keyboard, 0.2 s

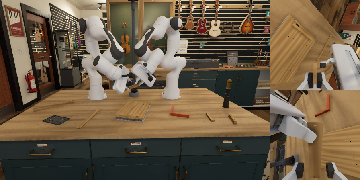R -45 247 1047, 68 64 36, -21 64 -74, 43. L 19 234 1032, -59 76 -28, -67 -65 -37, 5. Camera 463, 0 26 97, 100 1 0

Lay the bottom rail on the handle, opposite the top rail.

R> d6 f5 w3 L> x5
